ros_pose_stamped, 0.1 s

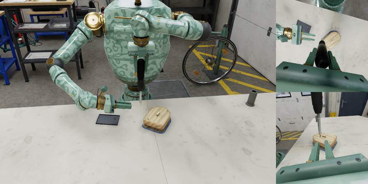R 450 -86 112, -2 98 -21, 98 5 17, 17. L 444 -28 304, 0 0 -100, 0 100 0, 35. Camera 1355 -145 756, -84 10 -53, 11 99 0
right_pose: {position: {x: 0.4502, y: -0.0864, z: 0.1117}, orientation: {x: -0.495, y: -0.598, z: -0.478, w: 0.410}}
right_gripper: {position: 0.0171}
left_pose: {position: {x: 0.4445, y: -0.0276, z: 0.3043}, orientation: {x: 0.001, y: 1.000, z: 0.000, w: 0.001}}
left_gripper: {position: 0.0346}

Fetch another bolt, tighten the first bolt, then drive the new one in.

right_pose: {position: {x: 0.4458, y: -0.0944, z: 0.1061}, orientation: {x: -0.460, y: -0.686, z: -0.461, w: 0.324}}
right_gripper: {position: 0.0132}
left_pose: {position: {x: 0.4315, y: 0.0031, z: 0.2978}, orientation: {x: 0.001, y: 1.000, z: -0.001, w: -0.002}}
left_gripper: {position: 0.0246}
